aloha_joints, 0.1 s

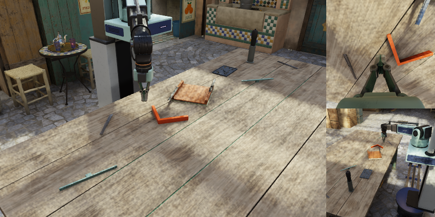R joints 39 81 86 86 -1 -81 15, 534 -394 84, 0 -1 -100, 81 58 -1, 0. Torso joints 680. Base. Camera 1288 -1081 610, -59 63 -50, 73 68 0
[0.679, 1.414, 0.086, 0.086, -0.013, -1.412, 0.270, 0.00, 0.680, 0.000, 0.000, 0.000]

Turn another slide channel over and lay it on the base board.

[0.682, 1.414, 0.086, 0.086, -0.013, -1.412, 0.266, 0.31, 0.680, 0.000, 0.000, 0.000]
